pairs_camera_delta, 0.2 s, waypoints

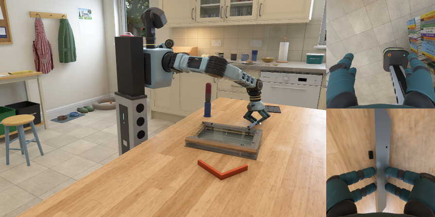R 526 88 1394, 14 98 17, -72 -2 70, 15, tips 19 -15 107, 19 16 108, -19 16 108, -19 -15 107. L 53 -302 2026, 1 96 28, 62 22 -76, 112, tips 19 66 131, 19 -66 131, -19 -66 131, -19 66 131. Base. Camera 485, -1 -96 -28

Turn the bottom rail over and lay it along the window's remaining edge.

R: position x=-1 y=-49 z=-14 rotation rx=-0.4 ry=+0.4 rz=+0.3 grip=-14 thumb thumb_x=+0 thumb_y=+3 thumb_z=-1 index index_x=+0 index_y=-8 index_z=-5 middle middle_x=+0 middle_y=-8 middle_z=-5 ring ring_x=+0 ring_y=+6 ring_z=-3 | L: position x=-1 y=-64 z=-19 rotation rx=-0.1 ry=+0.0 rz=-0.1 | base forward=+0 left=+0 turn_left=+0.0
